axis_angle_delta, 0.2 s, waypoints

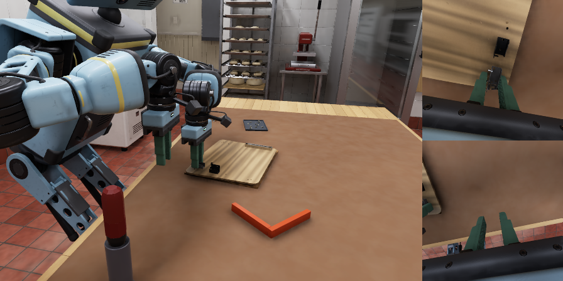R 406 -292 126, 0 0 -100, -1 -100 0, 26. L 440 -108 38, 1 0 -100, -16 -99 0, 21. Base. Camera 663 -942 426, -20 92 -35, 98 22 2

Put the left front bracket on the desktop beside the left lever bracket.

left position: 0.0 0.0 -0.2; gripper: 1.8
base: 0.0 0.0 0.0
